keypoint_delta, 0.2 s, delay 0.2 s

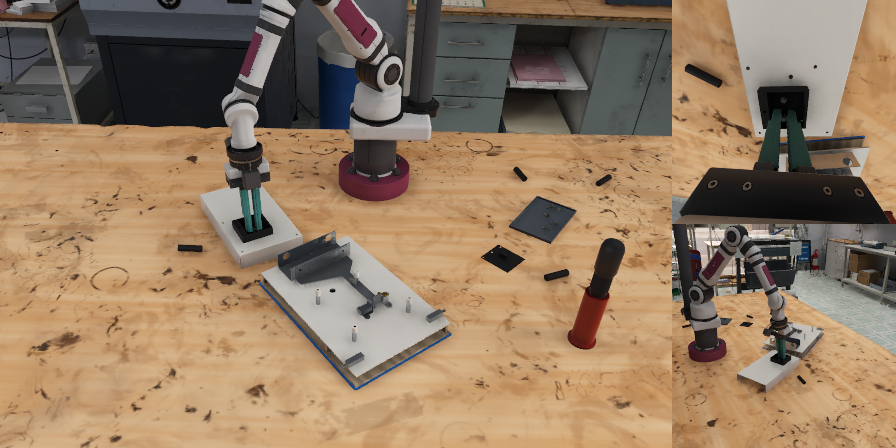R -167 759 1023, 4 99 -12, 93 1 37, 8. Camera 815, 0 60 80, 100 0 0

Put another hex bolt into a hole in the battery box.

R500502500504500502496500498
